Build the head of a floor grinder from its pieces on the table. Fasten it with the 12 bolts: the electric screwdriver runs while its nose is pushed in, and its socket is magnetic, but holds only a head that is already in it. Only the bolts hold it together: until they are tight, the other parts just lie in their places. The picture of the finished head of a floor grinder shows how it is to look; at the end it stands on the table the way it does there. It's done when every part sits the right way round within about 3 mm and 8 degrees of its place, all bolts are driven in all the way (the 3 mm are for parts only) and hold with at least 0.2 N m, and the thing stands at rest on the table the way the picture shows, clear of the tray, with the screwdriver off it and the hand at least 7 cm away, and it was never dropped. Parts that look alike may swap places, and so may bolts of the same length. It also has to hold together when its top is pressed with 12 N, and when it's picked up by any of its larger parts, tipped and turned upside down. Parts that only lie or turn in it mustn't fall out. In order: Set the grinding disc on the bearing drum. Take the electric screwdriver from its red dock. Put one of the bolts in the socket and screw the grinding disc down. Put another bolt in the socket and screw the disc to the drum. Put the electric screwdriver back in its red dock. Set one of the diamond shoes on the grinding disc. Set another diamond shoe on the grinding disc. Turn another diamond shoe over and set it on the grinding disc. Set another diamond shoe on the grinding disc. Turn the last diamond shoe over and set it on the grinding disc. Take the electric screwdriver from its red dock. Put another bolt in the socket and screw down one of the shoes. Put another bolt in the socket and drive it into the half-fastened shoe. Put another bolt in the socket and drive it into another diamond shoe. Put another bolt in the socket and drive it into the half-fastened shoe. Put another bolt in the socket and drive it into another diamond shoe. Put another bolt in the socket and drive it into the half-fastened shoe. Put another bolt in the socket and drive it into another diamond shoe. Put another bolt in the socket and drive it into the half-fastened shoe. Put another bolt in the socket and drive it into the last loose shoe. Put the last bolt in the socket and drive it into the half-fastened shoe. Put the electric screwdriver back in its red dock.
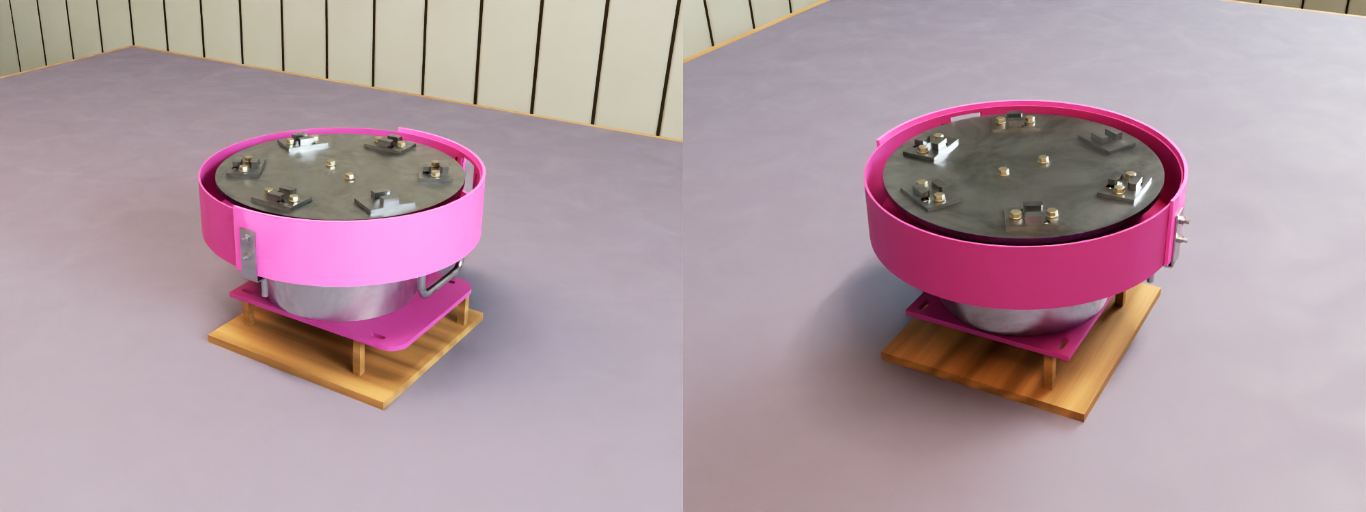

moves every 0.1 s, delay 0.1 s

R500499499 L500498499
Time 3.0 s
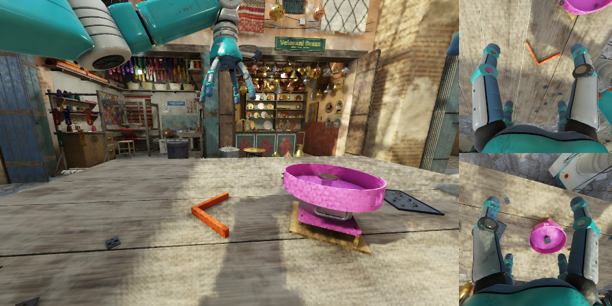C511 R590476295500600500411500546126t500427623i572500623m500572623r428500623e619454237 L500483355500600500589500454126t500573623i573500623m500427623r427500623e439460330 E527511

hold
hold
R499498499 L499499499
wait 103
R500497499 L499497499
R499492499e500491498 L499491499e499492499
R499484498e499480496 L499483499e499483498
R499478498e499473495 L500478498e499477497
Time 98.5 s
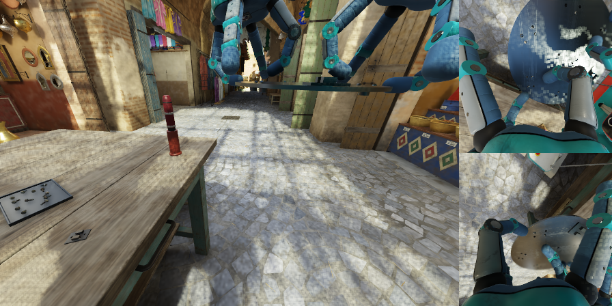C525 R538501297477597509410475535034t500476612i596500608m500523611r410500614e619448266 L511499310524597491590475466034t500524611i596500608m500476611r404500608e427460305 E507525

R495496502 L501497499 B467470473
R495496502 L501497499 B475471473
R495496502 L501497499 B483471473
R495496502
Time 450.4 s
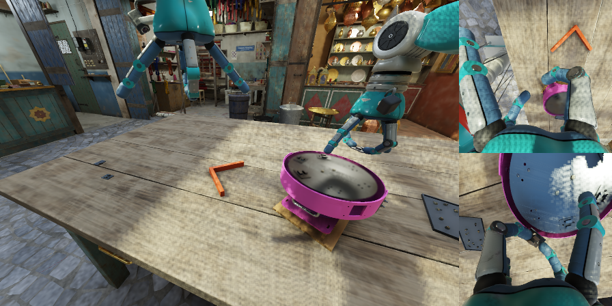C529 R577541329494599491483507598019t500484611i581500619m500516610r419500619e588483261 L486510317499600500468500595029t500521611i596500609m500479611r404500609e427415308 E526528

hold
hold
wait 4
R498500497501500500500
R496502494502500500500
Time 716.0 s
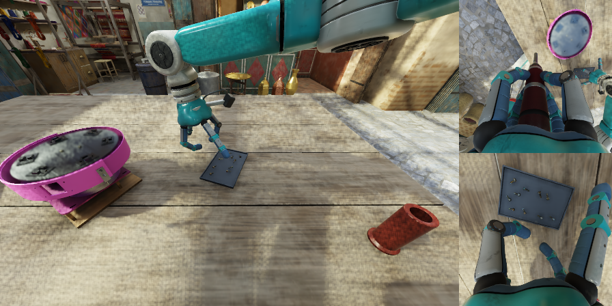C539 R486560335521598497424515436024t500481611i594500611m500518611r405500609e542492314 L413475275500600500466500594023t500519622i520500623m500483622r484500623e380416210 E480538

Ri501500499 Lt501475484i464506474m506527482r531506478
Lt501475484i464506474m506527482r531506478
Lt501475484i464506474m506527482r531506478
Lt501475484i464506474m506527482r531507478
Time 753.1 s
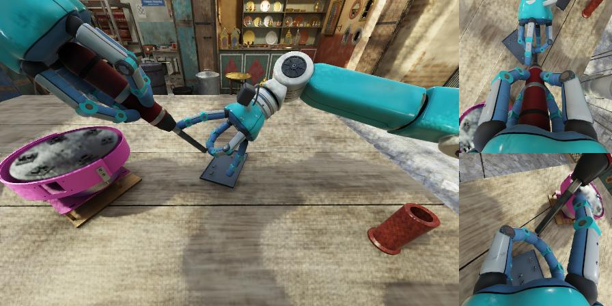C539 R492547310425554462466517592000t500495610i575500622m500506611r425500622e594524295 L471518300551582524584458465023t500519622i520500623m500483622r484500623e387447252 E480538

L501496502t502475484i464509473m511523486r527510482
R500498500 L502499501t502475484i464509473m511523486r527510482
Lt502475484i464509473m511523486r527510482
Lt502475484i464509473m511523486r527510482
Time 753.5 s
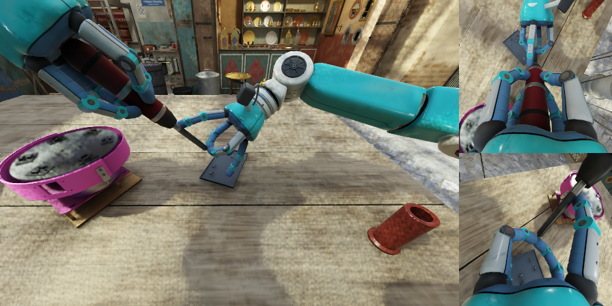C539 R491547311425554462466517592000t500495610i575500622m500506611r425500622e594524296 L472518301551582524584458465023t500519622i520500623m500483622r484500623e387447253 E480538

L500498500t502475484i464509473m511523486r527510482
L500499501t502475484i464509473m511523486r527510482e502497501
L500498501t502475484i464509473m511523486r527510482
Lt502475484i464509473m511523486r527510482
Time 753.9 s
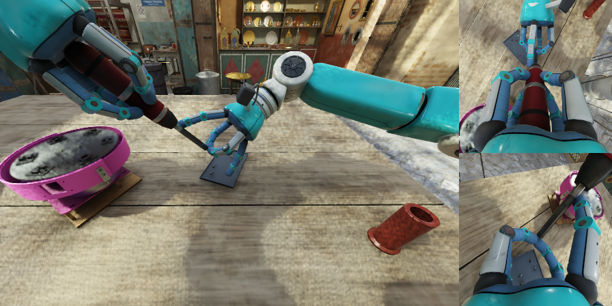C539 R491547311425554462466517592000t500495610i575500622m500506611r425500622e594524295 L472518302551582524584458465023t500519622i520500623m500483622r484500623e387447253 E480538

L500497500t502475484i463509472m511523486r527510481
Lt502475484i463509472m511523486r527510481
Lt502476485i463508472m511523486r527510482
Lt502476485i464509473m511523486r527510482
Rt500506496 Lt502475484i463509472m511523486r527510482
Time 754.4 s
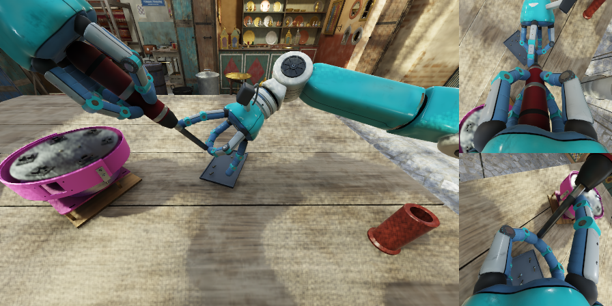C539 R491547311425554462466517592000t500495610i575500622m500506611r425500622e594524296 L472518302551582524584458465023t500519622i520500623m500483622r483500623e388447253 E480538

Lt502475484i463508472m511523486r527510482
Lt502475484i463508472m511523486r527510482
Lt502475485i463509473m511523486r527510482
Lt502475485i464509473m511523486r527510482
Lt502475485i463509473m511523486r527510482
Lt502475484i463508472m511523486r527510482 E501500
Lt502475484i463508472m511523486r527510482 E514499
Lt502475484i463509472m511523486r527510482 E541498
Lt502475484i463509472m511523486r527510482 E571496
Lt502475484i463509472m511523486r527510482 E590495
Lt502475484i463509472m511523486r527510482 E588495
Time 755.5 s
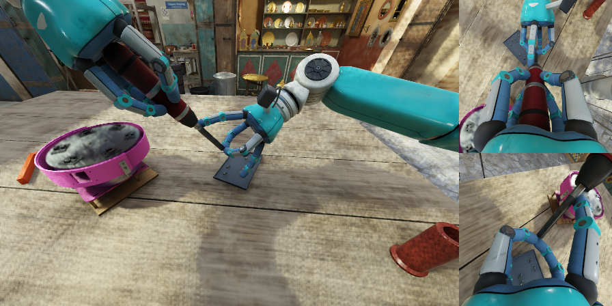C538 R507547311419554477484518597000t500495610i575500622m500506611r425500622e605524276 L486518307555582514575458449023t500519622i520500623m500483622r483500623e395447275 E491538

Lt502475484i463509472m511523486r527510482 E565496
Lt502475484i463509472m511523486r527510482
Lt502475484i463509472m511523486r527510482
Lt502475484i463509472m511523486r527510482
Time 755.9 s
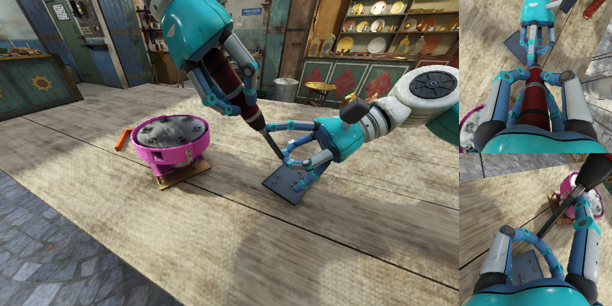C537 R529547306416554500511517598000t500495610i575500622m500506611r425500622e614525247 L508519308557582498559458431023t500519622i520500623m500483622r483500623e411447302 E507537

Lt502475484i463509472m511523486r527510482
Lt502475484i463509472m511523486r527510482
Lt502475484i463509472m511523486r527510482
Lt502475484i463509472m511523486r527510482
Lt502475484i463509472m511523486r527510482
Rm500488490 Lt502475484i463509472m511523486r527510482
Lt502475484i463509472m511523486r527510482
Lt502475484i463509472m511523486r527510482
Lt502475484i463509472m511523486r527510482
Lt502475484i463509472m511523486r527510482
Lt502475484i463509472m511523486r527510482
Lt502475484i463509472m511523486r527510482
Lt502475484i463509472m511523486r527510482
Lt502475484i463509472m511523486r527510482
Lt502475484i463509472m511523486r527510482
Lt502475484i463509472m511523486r527510482
Lt502475484i463509472m511523486r527510482
Lt502475484i463509472m511523486r527510482
Lt502475484i463509472m511523486r527510482
Lt502475484i463509472m511523486r527510482
Lt502475484i463509472m511523486r527510482
Lt502475484i463509472m511523486r527510482
Lt502475484i463509472m511523486r527510482
Lt502475484i463509472m511523486r527510482
Lt502475484i463509472m511523486r527510482
Lt502475484i463509472m511523486r527510482
Lt502475484i463509472m511523486r527510482
Lt502475484i463509472m511523486r527510482
Lt502475484i463509472m511523486r527510482
Lt502475484i463509472m511523486r527510482
Lt502475484i463509472m511523486r527510482
Lt502475484i463509472m511523486r527510482
Lt502475484i463509472m511523486r527510482
Lt502475484i463509472m511523486r527510482
Lt502475484i463509472m511523486r527510482
R500498498 Lt502475484i463509472m511523486r527510482
Lt502475484i463509472m511523486r527510482
R500498499 Lt502476485i463508472m511523486r527510482
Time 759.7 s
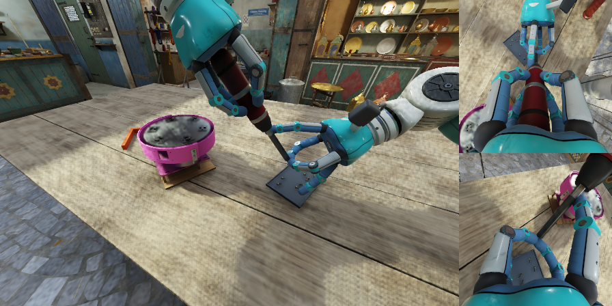C537 R530547306416554500512518598000t500495611i575500622m500506611r425500622e614525246 L509519308557582498558458430023t500519622i520500623m500483622r483500623e411447302 E507537

Lt502475485i463508472m511523486r527510482
Rt500504497m500492493 Lt502475484i463509472m511523486r527510482
R500497499t500501499m500498498 Lt502475484i463508472m511523486r527510482
Rt500499500m500501500 Lt502475484i463508472m511523486r527510482
Rt500497500m500503500 Lt502476485i463508472m511523486r527510482
Rt500496500m500504500 Lt502476485i463508472m511523486r527510482
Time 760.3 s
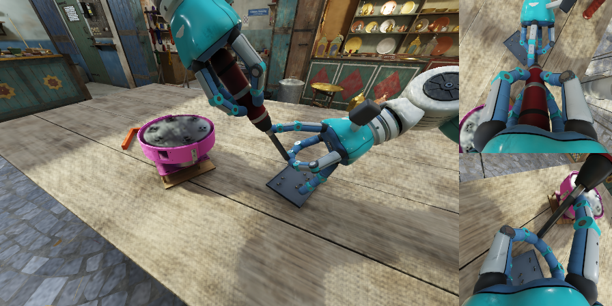C537 R530547306416554500512518598000t500495611i575500622m500506611r425500622e615525246 L508519308557582498558458430023t500519622i520500623m500483622r483500623e411447302 E507537

Lt502475484i463508472m511523486r527510482
Lt502475484i464509473m511523486r527510482
Lt502475484i463509472m511523486r527510482
Rt500499500 Lt502475484i463509472m511523486r527510482
Lt502475484i463509472m511523486r527510482
Lt502475484i464509472m511523486r527510482
R502498499 Lt502475485i464509473m511523486r527510482
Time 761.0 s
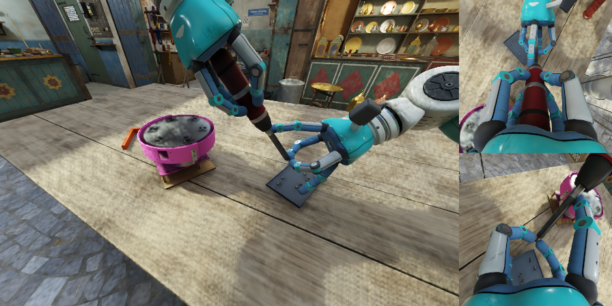C537 R530547306416554500512518598006t500490611i575500622m500510611r425500622e615524246 L508519308557582498558458430023t500519622i520500623m500483622r483500623e411447302 E507537

R505497499 L499498500t502475485i464509473m511523486r527510482
R511495498 L496497500t502475484i464509473m511523486r527510482
R516495498501499500500 L491496500t502475484i464509473m511523486r527510482
R519496499504497499500i506500497r494500497 L484493499t502475484i464509473m511523486r527510482
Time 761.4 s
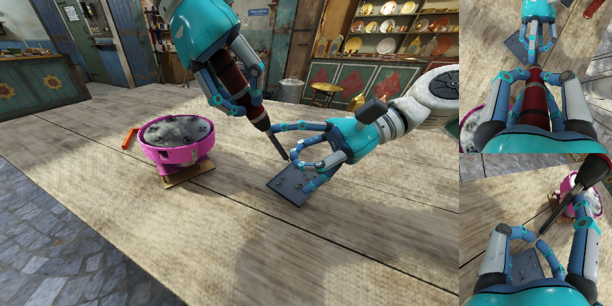C537 R533547306416554500512517598007t500490611i575500622m500510611r425500622e616524245 L508519308557582498558458430023t500519622i520500623m500483622r484500623e411447302 E507537

R519499501510494497500t500499500i512500494r487500493 L480489499t502475484i464509473m511523486r527510482
R516502502519487494500i512500494m500501500r486500492 L479485498t502475484i464509473m511523486r527510482
R512505503527479490500i511500493r487500491 L482482499t502475484i464509473m511523486r527510482
R507506505534472487500i507500495r491500493 L485481502500500503500t502475484i464509473m511523486r527510482
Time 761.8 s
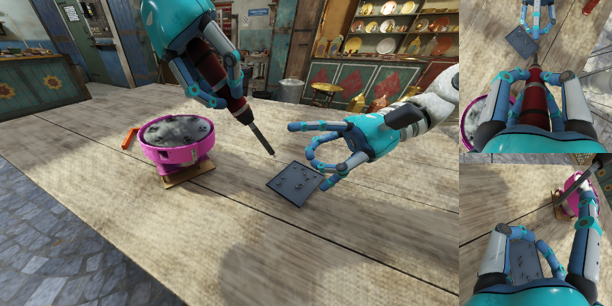C537 R541547306419558500501501600007t500490611i585500617m500510611r415500617e620522243 L500515308557582498558458430023t500519622i520500623m500483622r484500623e402446299 E507537

R503507506536467486500r493500495 L486483505500500506500t502475484i464509473m511523486r527510482
R503509506536463486500i504500497 L483487509501500508500t502475484i464509473m511523486r527510482
R503510505535461486500i503500497r497500498 L479491511501500510500t502475484i464509473m511523486r527510482
R502509505533460485500i503500497 L476493510500500511500t502475484i464509473m511523486r527510482
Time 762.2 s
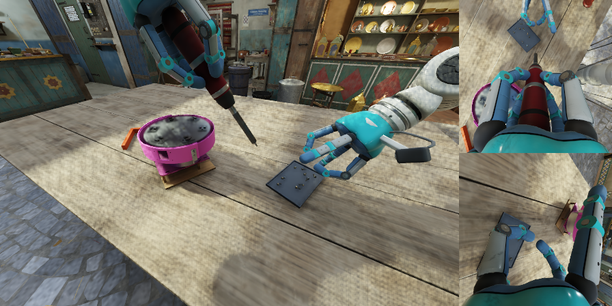C537 R544552309433574499452457576008t500489611i591500613m500511611r404500609e619518249 L493509311550586499561463430023t500519622i520500623m500483622r484500623e398442296 E507537

R503509505530458485500i503500497 L475494510501500512500t502475484i464509473m511523486r527510482e499489495
R502508506527456486500i507500494 L474495511501500513500t502475484i464509473m511523486r527510482
R502508505525455486500 L474495512501500512500t502475484i464509473m511523486r527510482
R502508505522453485500i506500495 L474496512500500512500t502475484i464509473m511523486r527510482
